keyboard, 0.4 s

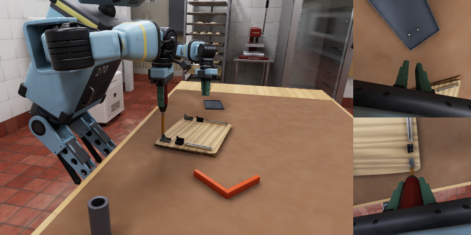R -43 263 865, 0 100 0, -23 0 -97, 30. L 151 342 1283, 1 98 -21, 64 -17 -75, 16. Base. Camera 426, 1 35 94, 100 -2 0

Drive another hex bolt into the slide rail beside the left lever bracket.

R> x30 L> d14 f6 w15 i4 q16 j3
